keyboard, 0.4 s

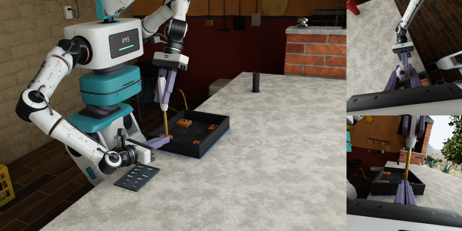R -60 556 1139, 66 8 74, 75 0 -67, 2. L -64 399 1137, -27 90 -34, -75 2 66, 28. Base. Camera 637, -2 38 93, 100 5 0

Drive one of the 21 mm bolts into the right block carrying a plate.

R> x2 L> a1 f6 x28
